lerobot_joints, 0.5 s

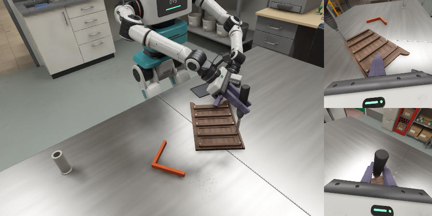R joints 95 26 -116 53 -60 24 -15, 779 -163 169, 66 38 -64, 50 -87 0, 31. L joints 59 15 -78 63 -80 34 -48, 589 -104 37, 25 -78 -57, -95 -30 0, 0. Torso joints 333. Base. Camera 1119 -747 703, -65 41 -64, 58 81 -8
{"right_j1.pos": 94.7, "right_j2.pos": 26.1, "right_j3.pos": -115.7, "right_j4.pos": 53.4, "right_j5.pos": -60.1, "right_j6.pos": 24.3, "right_j7.pos": -14.6, "right_grip.pos": 24, "left_j1.pos": 59.3, "left_j2.pos": 14.9, "left_j3.pos": -77.7, "left_j4.pos": 63.2, "left_j5.pos": -79.8, "left_j6.pos": 33.6, "left_j7.pos": -48.4, "left_grip.pos": 0, "t1.pos": 332.7, "forward.pos": 0.0, "left.pos": 0.0, "turn_left.pos": 0.0}

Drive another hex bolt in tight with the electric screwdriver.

{"right_j1.pos": 94.3, "right_j2.pos": 25.8, "right_j3.pos": -115.5, "right_j4.pos": 52.7, "right_j5.pos": -60.0, "right_j6.pos": 24.7, "right_j7.pos": -15.1, "right_grip.pos": 0, "left_j1.pos": 59.1, "left_j2.pos": 14.4, "left_j3.pos": -78.2, "left_j4.pos": 62.1, "left_j5.pos": -80.0, "left_j6.pos": 34.2, "left_j7.pos": -48.4, "left_grip.pos": 0, "t1.pos": 332.2, "forward.pos": 0.0, "left.pos": 0.0, "turn_left.pos": 0.0}
